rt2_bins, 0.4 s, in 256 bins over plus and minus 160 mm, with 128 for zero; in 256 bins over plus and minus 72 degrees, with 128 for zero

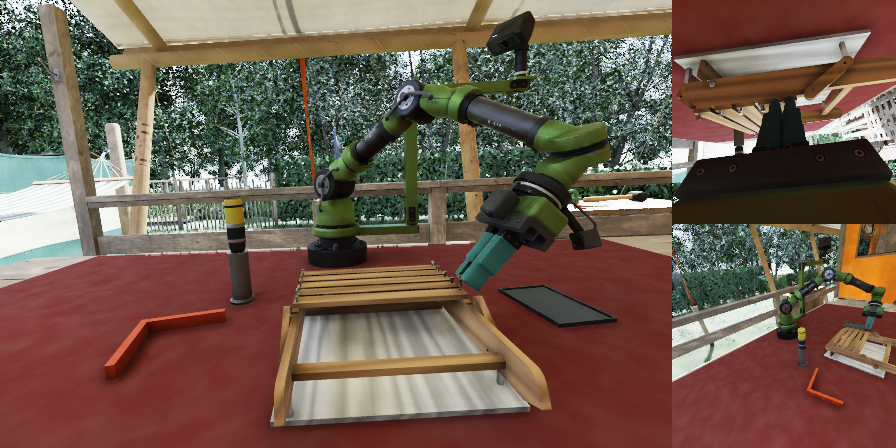R 454 200 99, 10 -65 -75, 99 15 0, 6. Camera 864 39 243, -99 -4 -16, -4 100 -5

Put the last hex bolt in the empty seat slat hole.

0 128 127 125 128 128 128 255
